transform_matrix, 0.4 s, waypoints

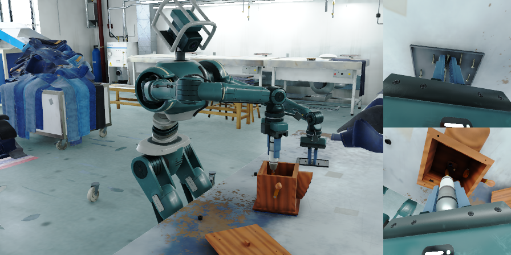R 535 -177 190, 1 0 -100, 76 -64 0, 32. L 543 311 15, 0 0 -100, -99 -12 0, 12. Base. Camera 1020 -1482 623, -52 82 -24, 85 53 -2
right matrix: 0.644 0.765 0.007 0.535 0.765 -0.644 0.002 -0.177 0.006 0.004 -1.000 0.190; gripper: 0.032
left matrix: 0.116 -0.993 0.003 0.543 -0.993 -0.116 -0.003 0.311 0.003 -0.002 -1.000 0.015; gripper: 0.012
base: 0.000 0.000 0.000

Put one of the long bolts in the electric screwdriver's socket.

right matrix: 0.638 0.770 0.002 0.535 0.770 -0.638 0.000 -0.177 0.001 0.001 -1.000 0.191; gripper: 0.000
left matrix: 0.117 -0.993 0.000 0.543 -0.993 -0.117 -0.008 0.311 0.008 0.001 -1.000 0.015; gripper: 0.015
